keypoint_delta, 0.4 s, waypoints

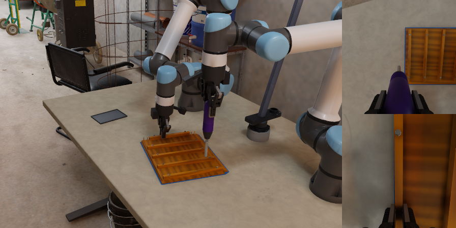R -6 746 1399, -3 99 11, 32 11 -94, 9. L 145 489 1099, 0 100 0, -32 0 95, 36. Camera 1547, 2 43 90, 100 -4 0

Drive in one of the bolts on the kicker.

R500500500492498518505502479 L500499500503500492497500508
